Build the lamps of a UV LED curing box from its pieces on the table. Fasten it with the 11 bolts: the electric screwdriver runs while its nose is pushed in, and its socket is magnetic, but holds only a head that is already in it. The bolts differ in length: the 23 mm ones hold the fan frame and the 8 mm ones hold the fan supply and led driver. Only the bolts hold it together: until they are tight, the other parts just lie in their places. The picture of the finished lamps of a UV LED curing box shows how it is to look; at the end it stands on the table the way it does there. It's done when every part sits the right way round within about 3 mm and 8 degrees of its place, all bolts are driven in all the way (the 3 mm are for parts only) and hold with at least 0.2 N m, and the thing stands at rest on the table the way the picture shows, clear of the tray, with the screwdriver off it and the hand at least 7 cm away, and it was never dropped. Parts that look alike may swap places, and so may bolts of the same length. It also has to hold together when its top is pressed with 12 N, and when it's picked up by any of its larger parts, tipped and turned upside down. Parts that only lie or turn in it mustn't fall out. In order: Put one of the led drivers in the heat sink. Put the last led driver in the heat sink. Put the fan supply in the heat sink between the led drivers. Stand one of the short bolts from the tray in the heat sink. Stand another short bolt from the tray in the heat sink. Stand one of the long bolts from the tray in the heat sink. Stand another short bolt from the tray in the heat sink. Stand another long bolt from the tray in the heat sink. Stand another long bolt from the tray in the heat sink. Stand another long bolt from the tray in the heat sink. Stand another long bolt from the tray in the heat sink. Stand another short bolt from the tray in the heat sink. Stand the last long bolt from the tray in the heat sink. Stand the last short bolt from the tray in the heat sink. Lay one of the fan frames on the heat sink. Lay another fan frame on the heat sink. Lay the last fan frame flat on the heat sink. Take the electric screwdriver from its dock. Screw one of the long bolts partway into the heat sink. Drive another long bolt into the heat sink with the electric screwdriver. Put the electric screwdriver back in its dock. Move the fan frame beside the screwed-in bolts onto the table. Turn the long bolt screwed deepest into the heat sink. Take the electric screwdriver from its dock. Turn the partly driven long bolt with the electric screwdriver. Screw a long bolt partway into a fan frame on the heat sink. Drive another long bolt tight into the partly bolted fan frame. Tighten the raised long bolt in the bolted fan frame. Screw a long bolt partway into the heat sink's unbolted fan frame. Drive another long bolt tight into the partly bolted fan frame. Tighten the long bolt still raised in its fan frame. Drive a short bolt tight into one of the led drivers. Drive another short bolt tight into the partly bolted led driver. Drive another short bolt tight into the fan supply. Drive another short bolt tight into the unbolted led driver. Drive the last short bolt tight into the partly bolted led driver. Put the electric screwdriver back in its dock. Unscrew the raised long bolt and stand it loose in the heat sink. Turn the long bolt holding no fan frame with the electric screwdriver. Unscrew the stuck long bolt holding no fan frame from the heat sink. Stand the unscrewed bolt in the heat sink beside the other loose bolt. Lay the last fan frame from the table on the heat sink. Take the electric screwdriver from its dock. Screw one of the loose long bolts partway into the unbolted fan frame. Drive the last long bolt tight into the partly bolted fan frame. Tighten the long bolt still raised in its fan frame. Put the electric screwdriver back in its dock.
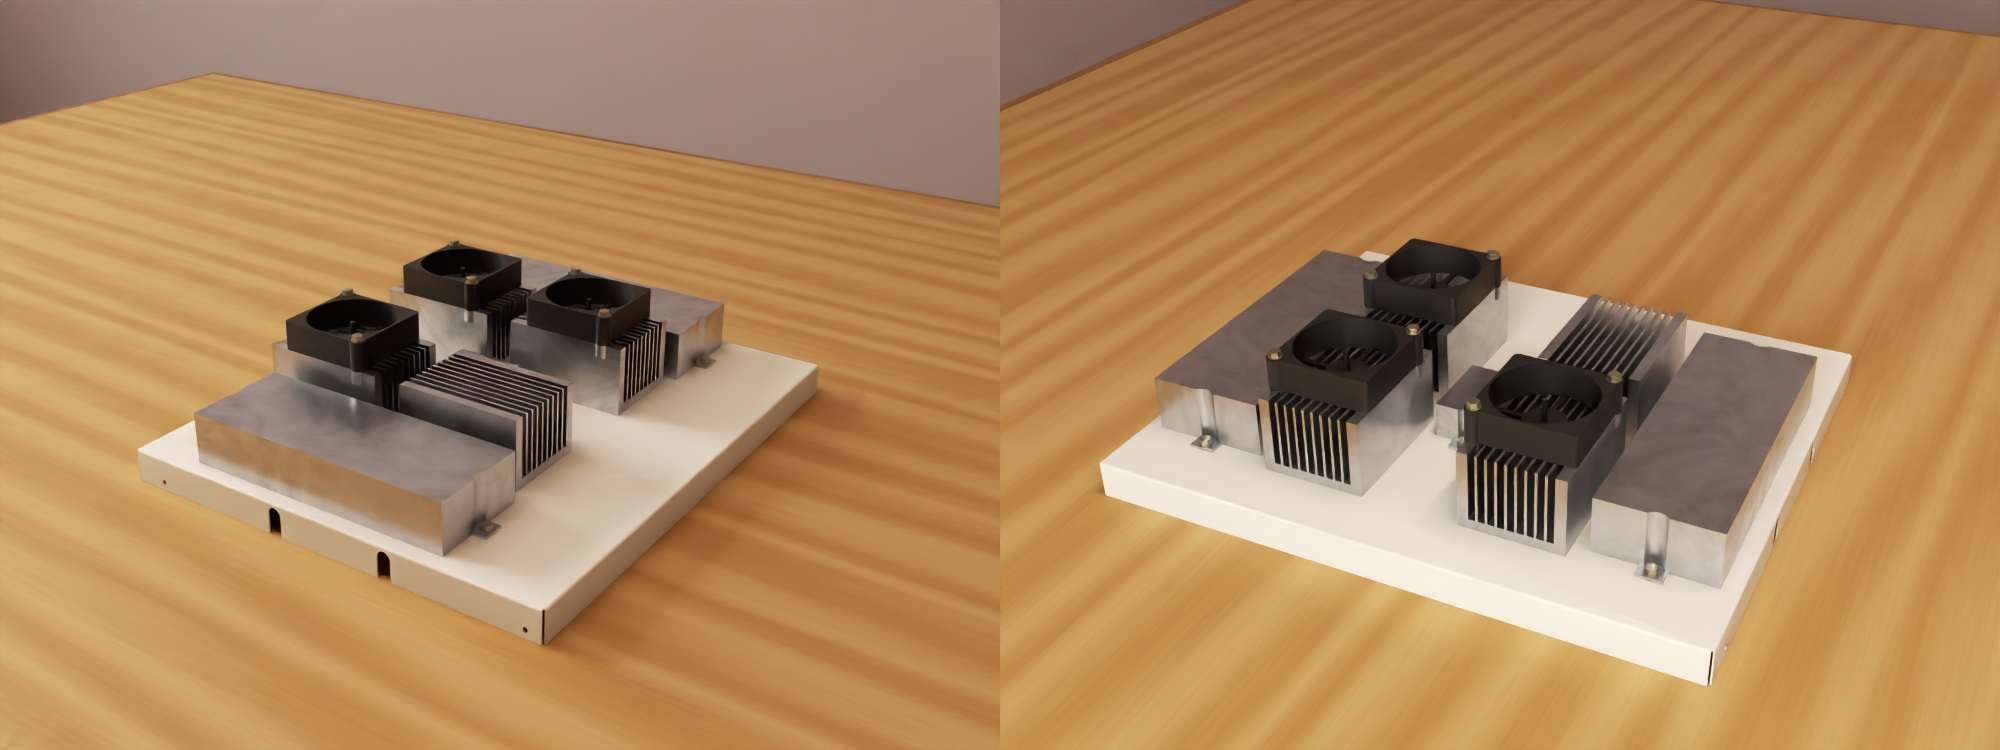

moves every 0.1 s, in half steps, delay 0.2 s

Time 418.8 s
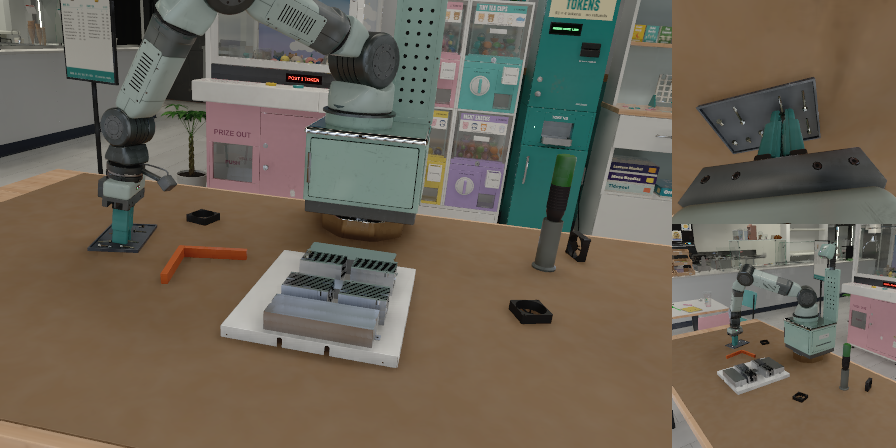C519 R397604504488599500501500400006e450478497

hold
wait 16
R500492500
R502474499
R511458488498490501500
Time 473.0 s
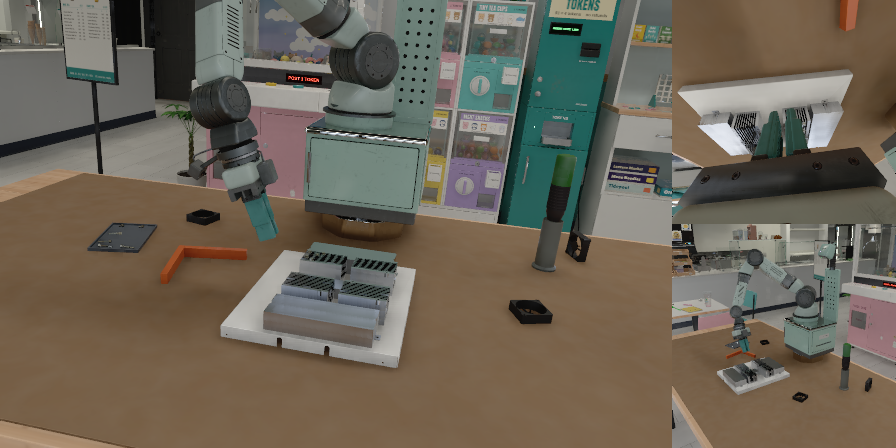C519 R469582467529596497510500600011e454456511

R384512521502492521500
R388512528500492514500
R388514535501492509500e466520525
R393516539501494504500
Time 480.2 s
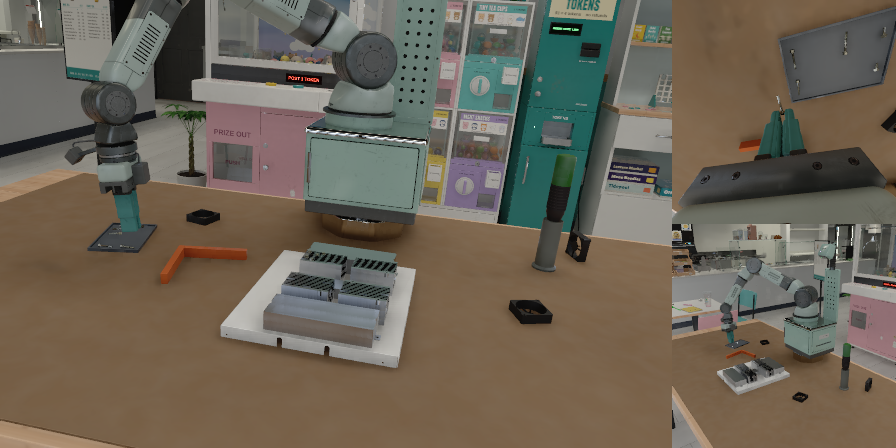C519 R413590487512599500499500600006e439467524

R599480447500508500500
R603480449500508500500
R610480452499506496500
R609482457500506493500
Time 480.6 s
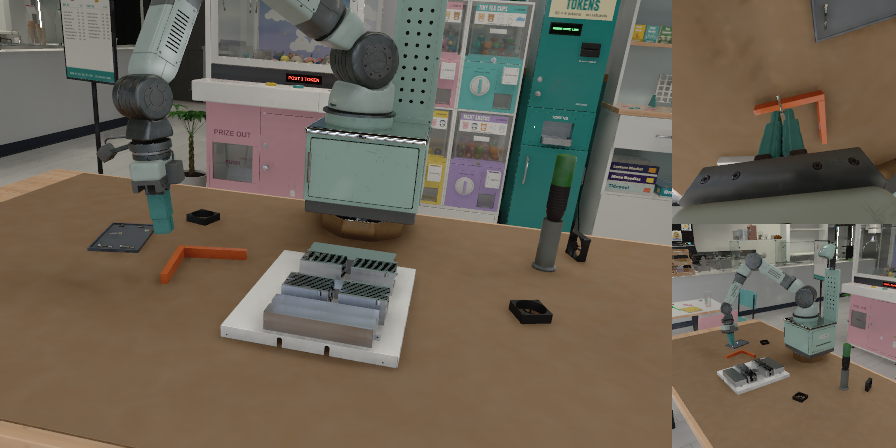C519 R433585475512599499505500600006e450458514

R609484464499508488500
R612484469498508482500
R615484477498508475500
R618484485497508471500
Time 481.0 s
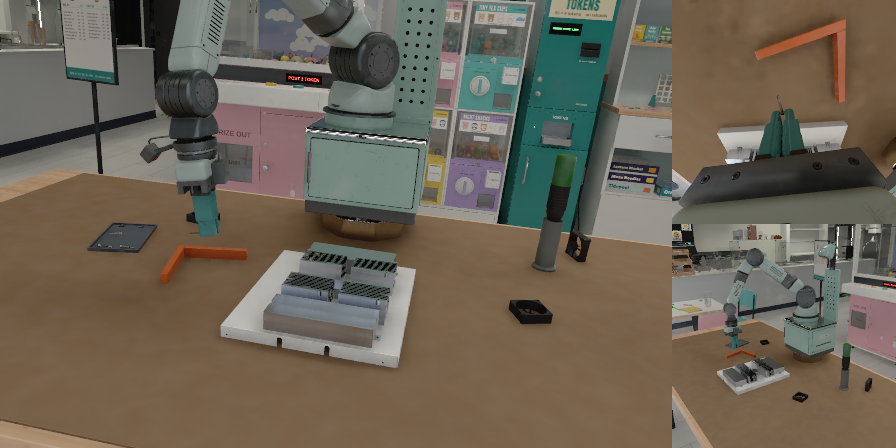C519 R456582466517598498510500599006e457454508

R625486492495508465500
R620490498493508458500
R614494504491508455500
R603496509491508455500
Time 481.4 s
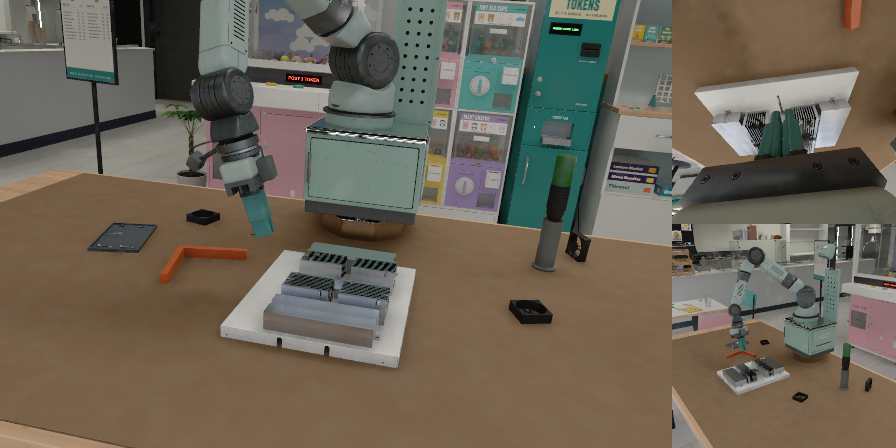C519 R481579463538592494516500599006e453457511

R579506509492506464500
R548518506496504476500
R522520504
R508514502499500496500
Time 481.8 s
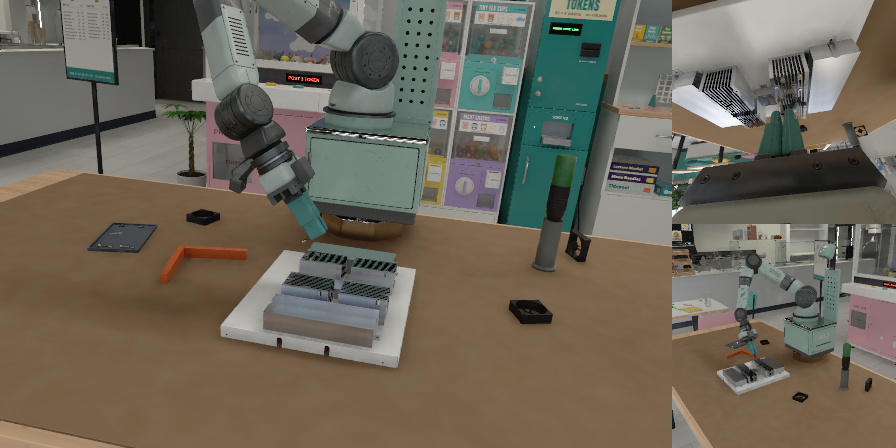C519 R500579465561579488520500598006e442469516

R501510502499500498500
R499508503
R498508501
R500508500
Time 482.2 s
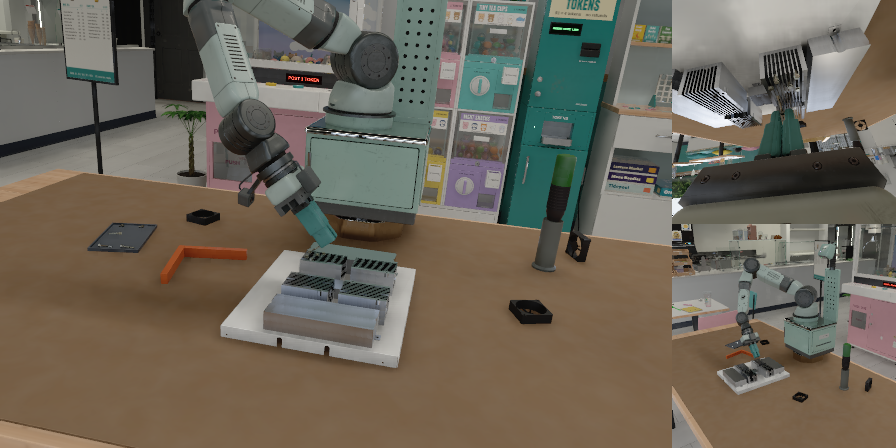C519 R502582465563576487521500598006e440472515

hold
hold
hold
hold
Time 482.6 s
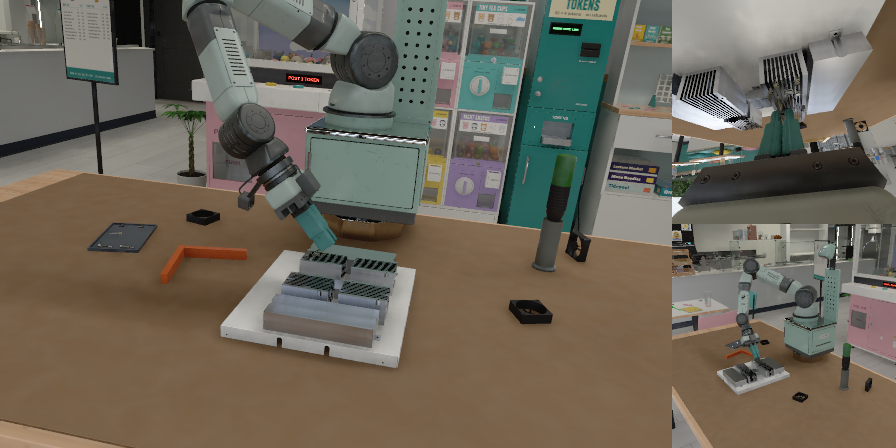C519 R502583465563576487521500598006e440473515

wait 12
R500502500500506500500
R498504501500514500500
R498508501500512500500
R499510498
R501512497
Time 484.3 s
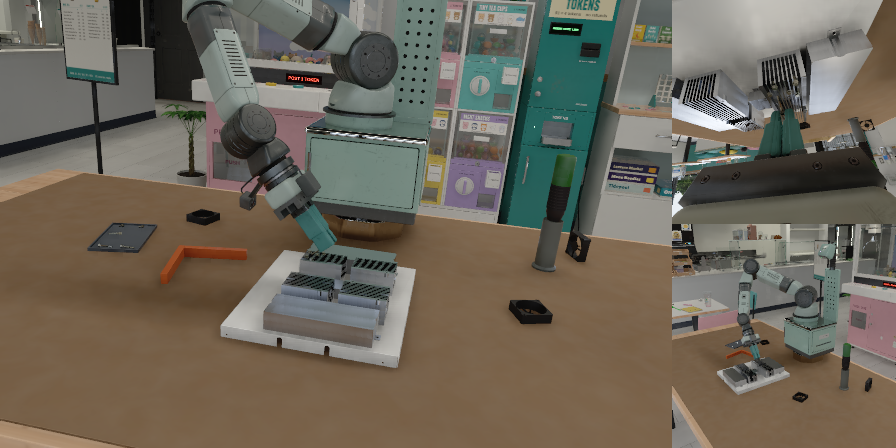C519 R501584465562576483527500596006e439473516

R499512498
R498512501
R501512502
R501512502
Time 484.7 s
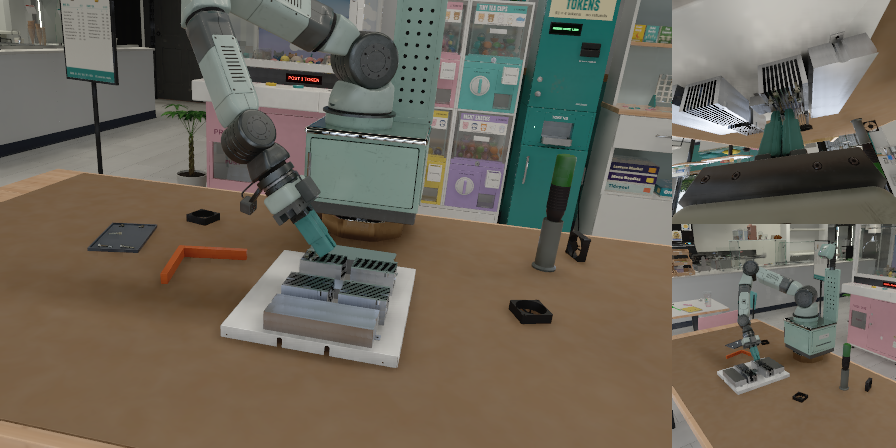C519 R501587465562576483527500596006e438476516

R501510502
R500498500
hold
hold
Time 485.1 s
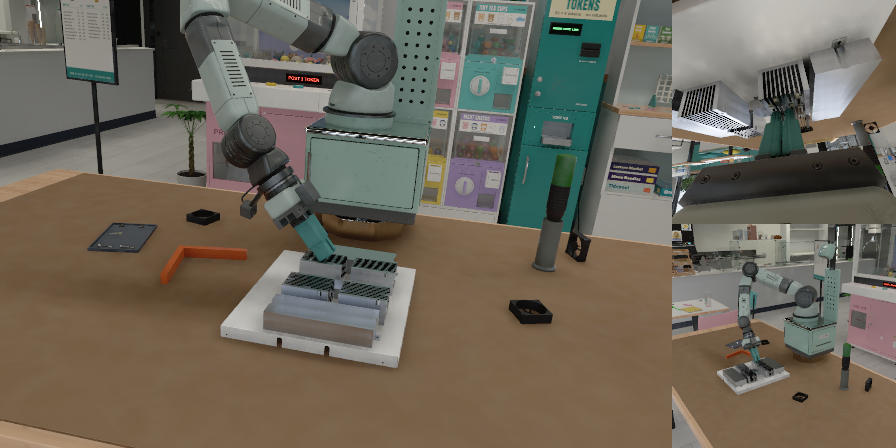C519 R501588465562576482527500596006e438477515

hold
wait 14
R500500500500500500505
hold
hold
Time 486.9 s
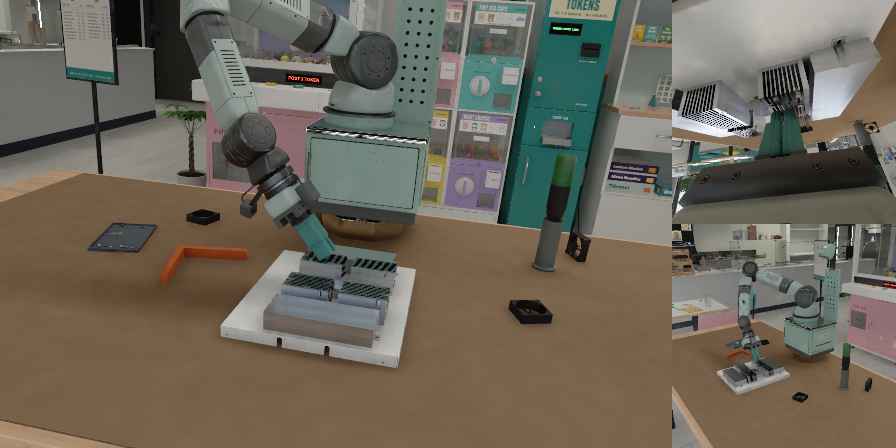C519 R501588465562576483527500596006e438477515

hold
R498494501
R495480503
R483468514500498500500
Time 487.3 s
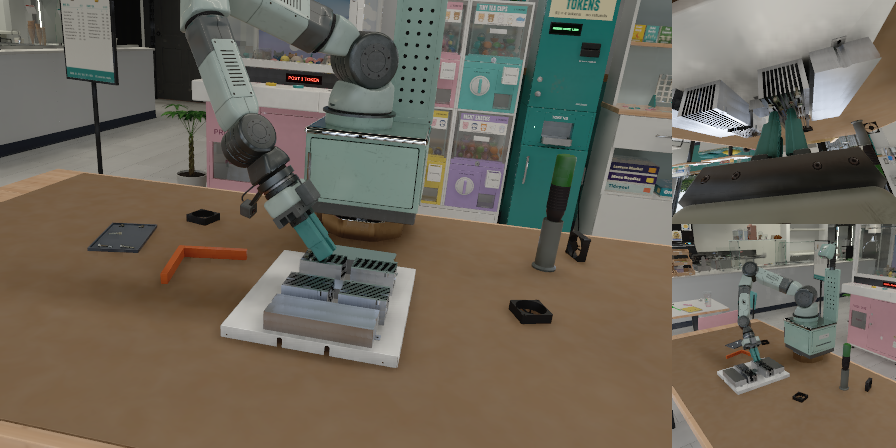C519 R501587465562576483527500596011e438476515

R458470531500496500500
R432480549500492500500
R414492559500490500500
R407500559500490500500
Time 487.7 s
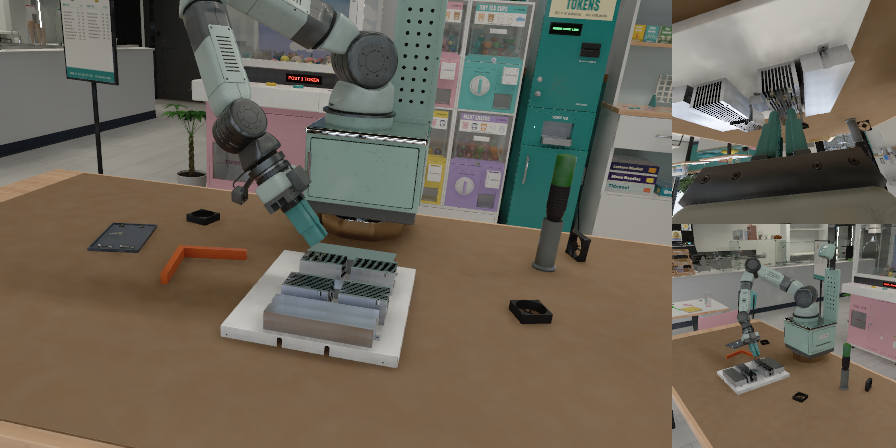C519 R493582471562577484524500597011e437471524

R399504557500488500500
R400506552500488500500
R397510548501488502500e488508535
R395514545502490503500
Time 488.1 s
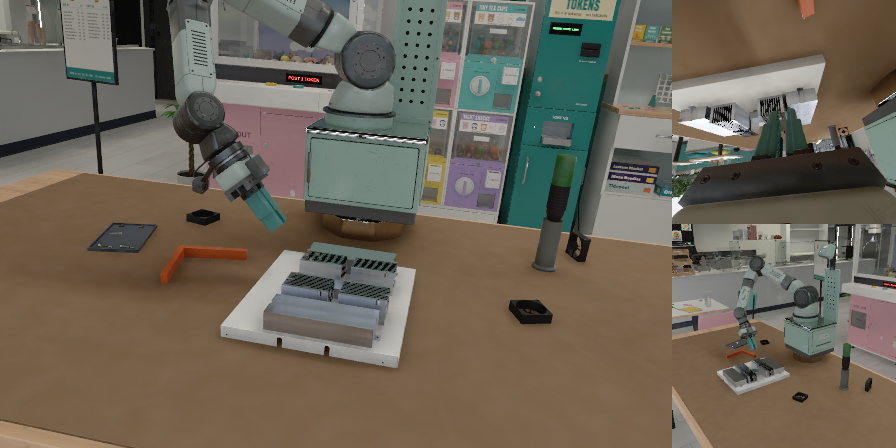C519 R473582483563576489517500599011e433471537

R394516541502490511500
R392518540501490516500
R392518540502490521500
R389520540502490525500
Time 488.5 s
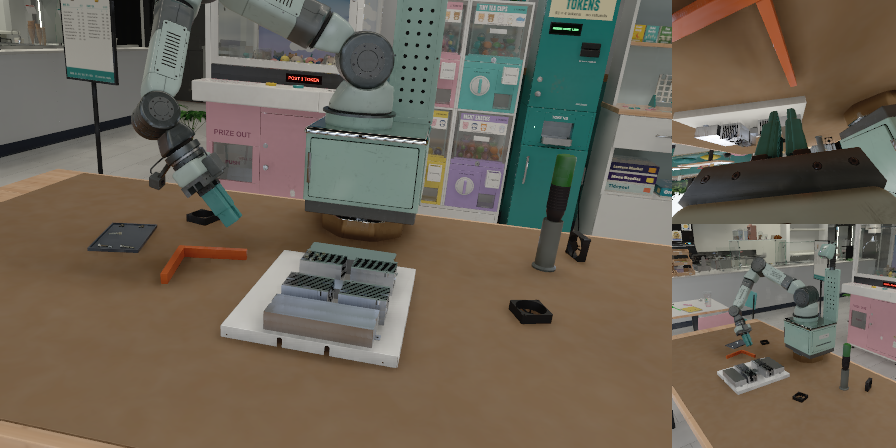C519 R451585492559580494510500600011e431472542

R389522540502492528500
R391522538502492528500
R391522538501494530500
R393522539501494530500
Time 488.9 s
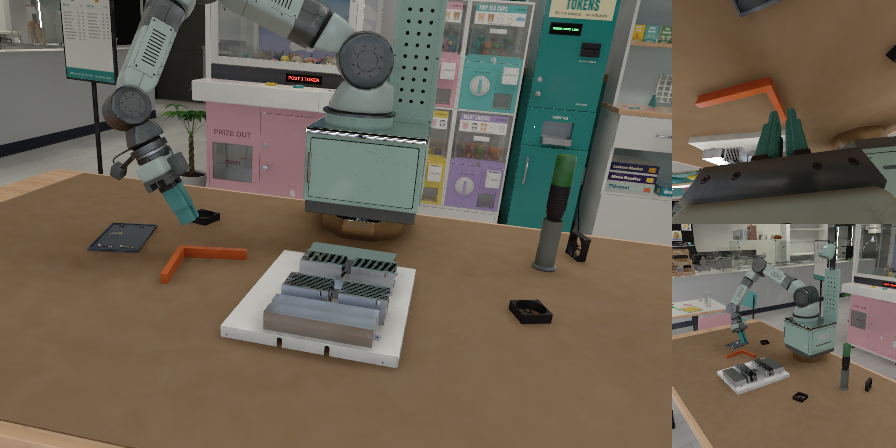C519 R428589500544590498504500600011e430473544

R394524543500494532500
R401524546501494530500
R413524543500494529500
R429526534499496523500
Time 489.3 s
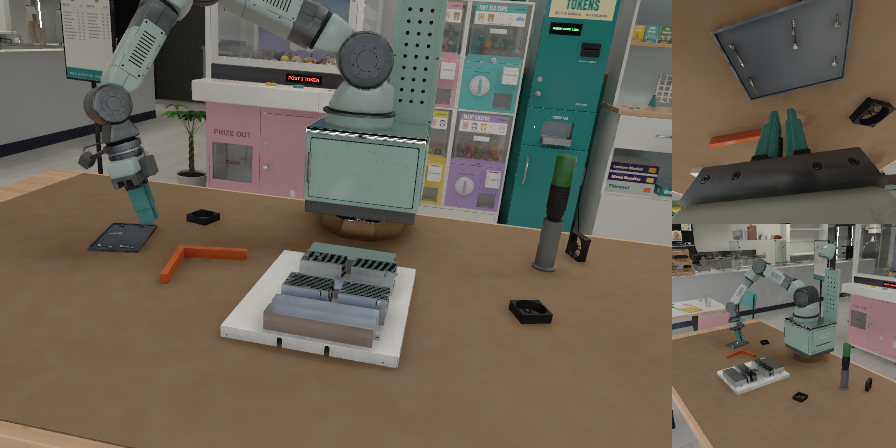C519 R407594509524597500499500600011e430474546

R454528522499498516500
R475526510
R492516503
R499508498
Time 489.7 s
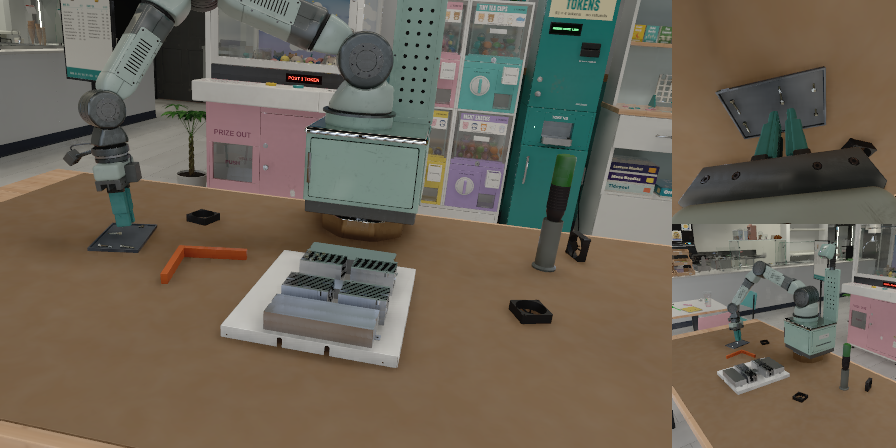C519 R396599514513599500497500600011e428478547

R501504497
R502506499
R500506500
R500506500
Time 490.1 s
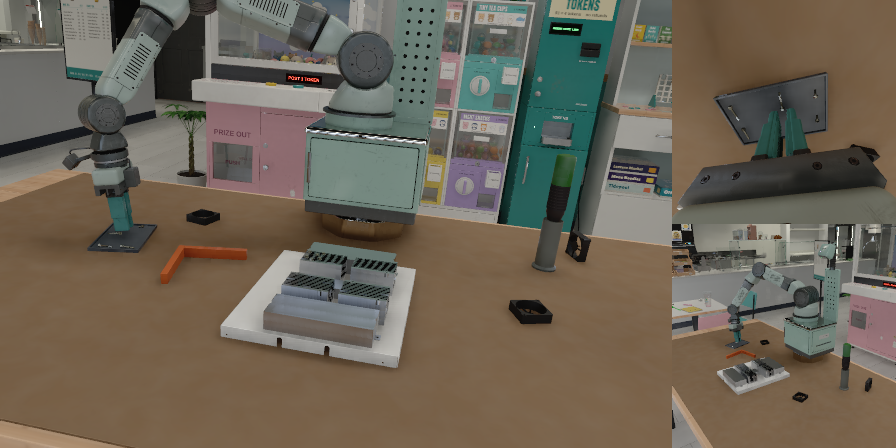C519 R396601514513599500497500600011e428479547

hold
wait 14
R502504499
R504510499501502502500
R504516499
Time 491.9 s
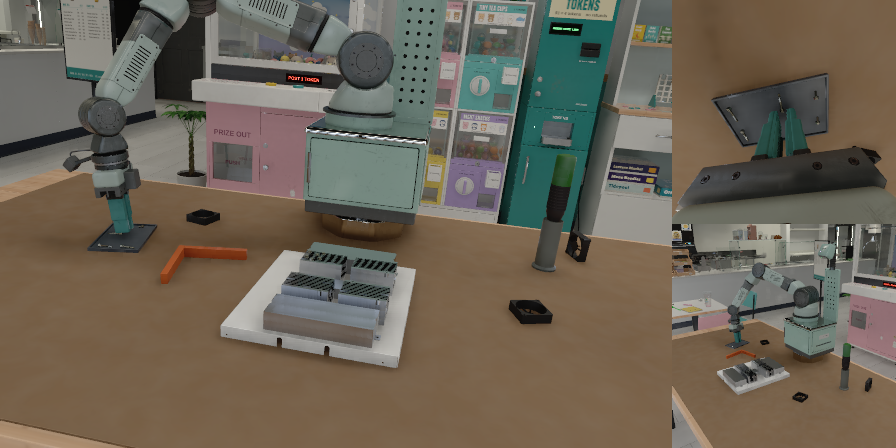C519 R396602514513599500497500600011e428480547

R502516499500502500500
R500510500
R500508500500502500495
hold
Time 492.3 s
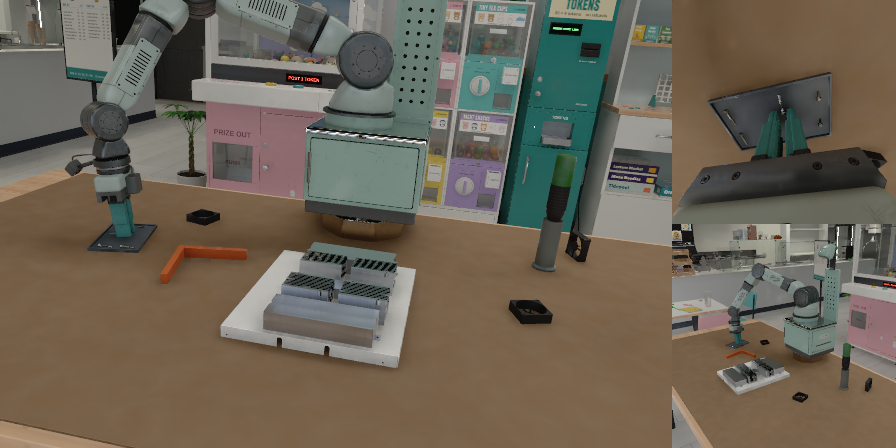C519 R396604514512599500498500600011e427481546

R501508502500500500500
R499508503
hold
R499508503500500500497
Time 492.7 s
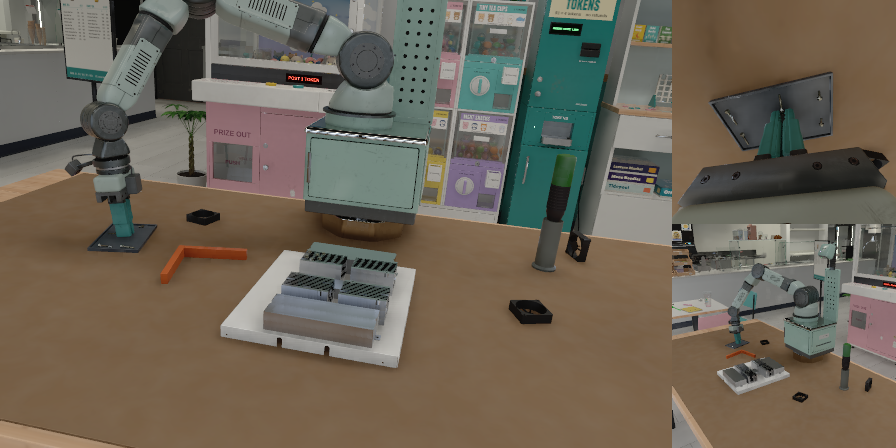C519 R396604514512599500499500600006e427481546

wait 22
R501506502
R501490502
R504472499501500497500
R529456485500502490500
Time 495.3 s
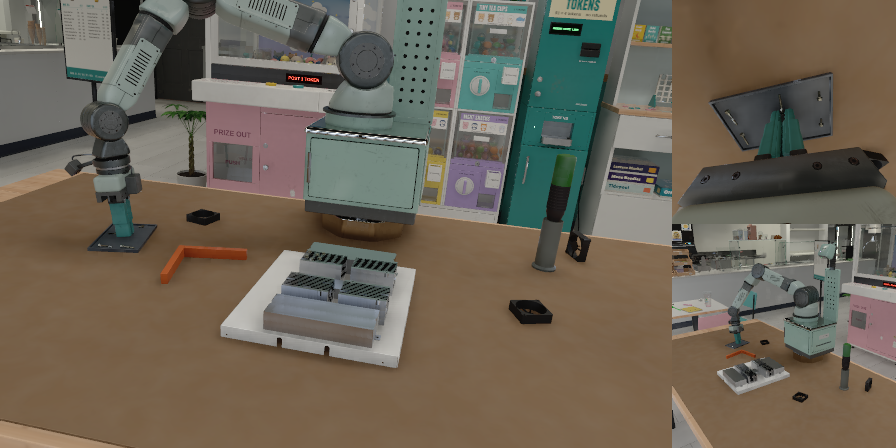C519 R396604514512599500499500600006e427480546

R563454469499502481500
R592458457499502474500
R602464454501504470500
R611468453502506467500
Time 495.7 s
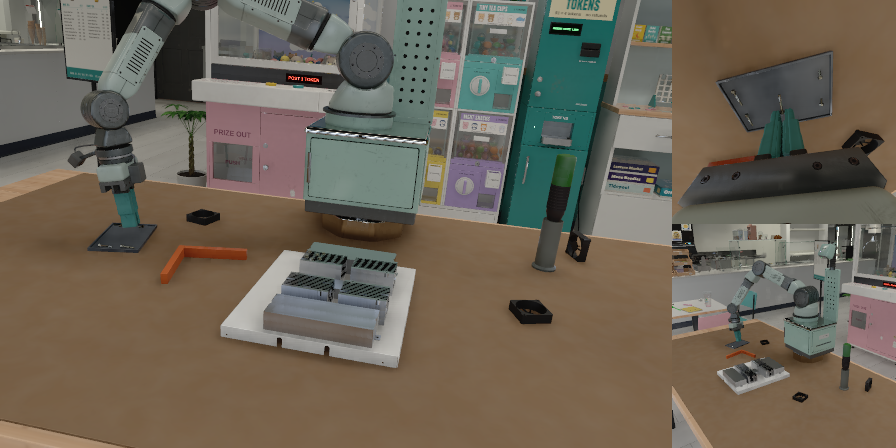C519 R405595510520598500500500600006e430474546

R613472457500506468500
R616474457499504470500
R614474458499504470500
R614472458498506472500
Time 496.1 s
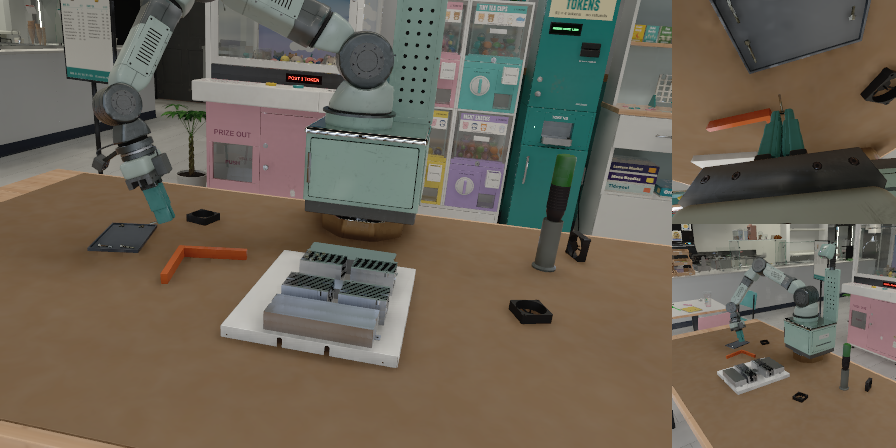C519 R427589500541591499503500600006e431471543

R617472462499506474500
R616476464499506477500
R613478467498508479500
R612480465497508485500
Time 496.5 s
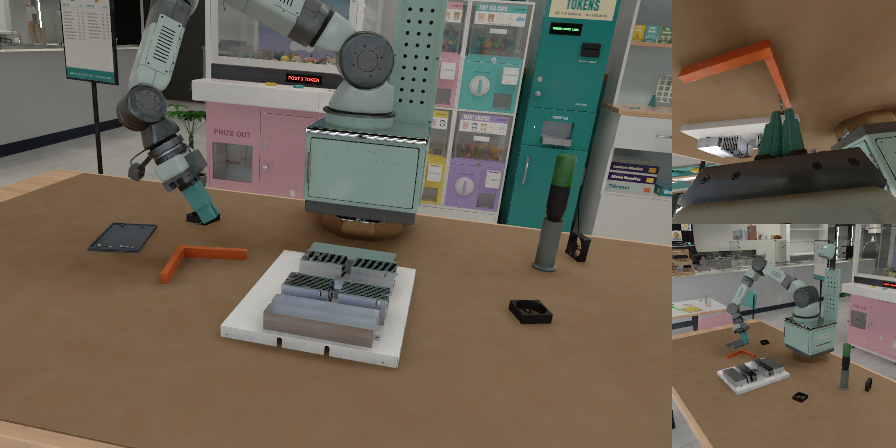C519 R451584492557582497507499600006e432470541

R611478463499508491500
R607480461499508496500e521478459
R607482454499508498500
R604488451500508500500
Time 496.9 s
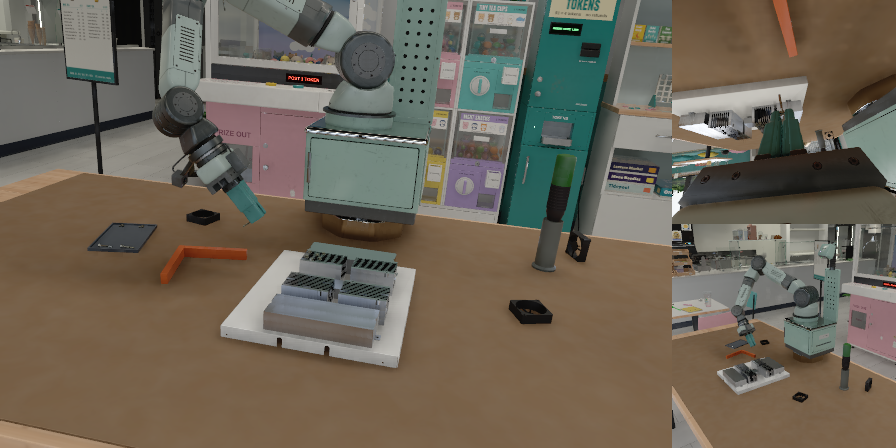C519 R474579485564577493512499599006e435468536

R601490446500508500500
R588496447500508500500
R574506452500506500500
R552516467500504500500
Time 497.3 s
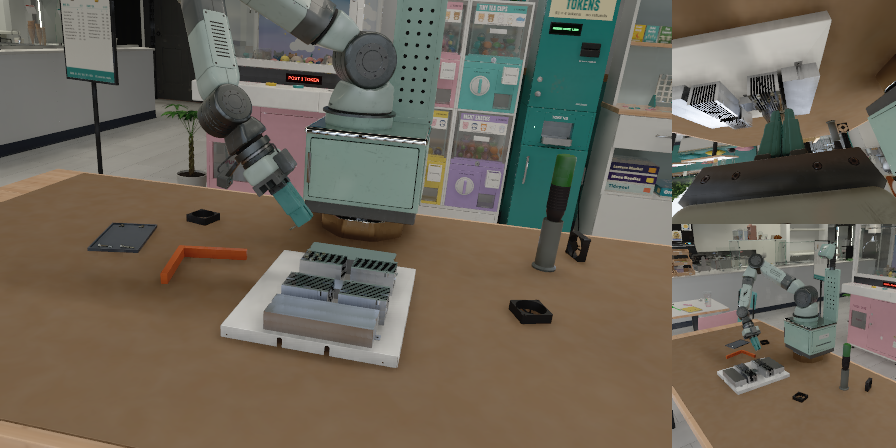C519 R495577475563577489518499598006e440466523

R528524481
R512520492497502499500
R503512498
R498508501
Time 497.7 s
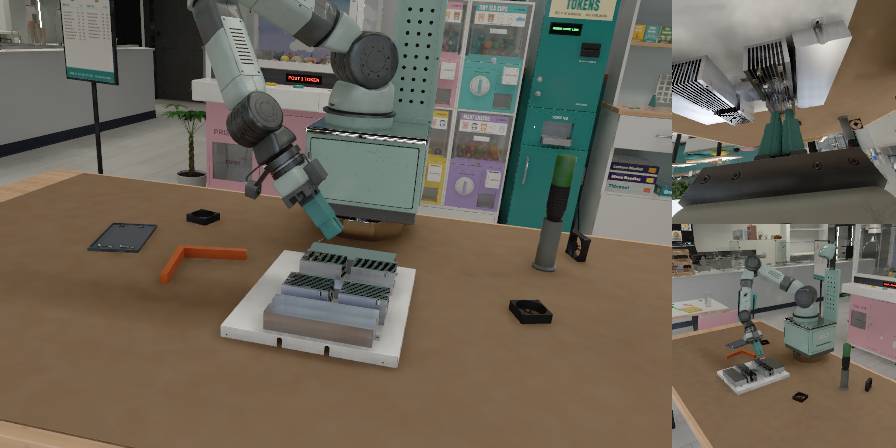C519 R505581468563577488520499598006e441470516

R498508501
R500506500
R500506500
hold
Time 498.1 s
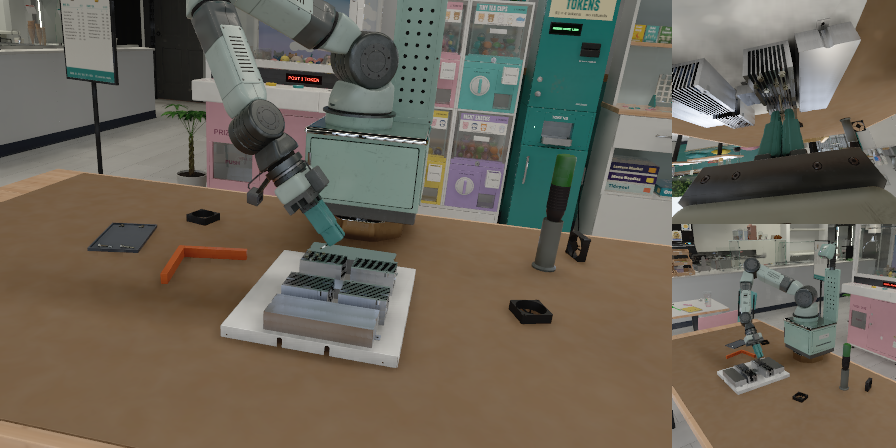C519 R505582468563577487521500598006e440472516

R500502500
hold
hold
hold
hold
